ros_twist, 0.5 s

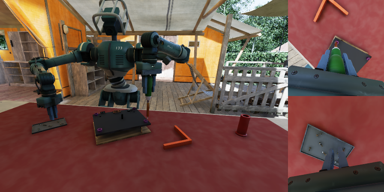R 471 -215 37, 1 0 -100, -100 9 -1, 13. L 488 302 218, -1 0 -100, 71 -70 0, 34. Base. Camera 1069 346 370, -95 -11 -30, -12 99 2

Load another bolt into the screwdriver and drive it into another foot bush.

right_twist: {linear: {x: 0.000, y: 0.000, z: 0.000}, angular: {x: 0.00, y: 0.00, z: 0.00}}
right_gripper: {position: 0.013}
left_twist: {linear: {x: 0.000, y: -0.018, z: -0.014}, angular: {x: 0.00, y: 0.00, z: 0.00}}
left_gripper: {position: 0.000}
cmd_vel: {linear: {x: 0.000, y: 0.000}, angular: {z: 0.000}}
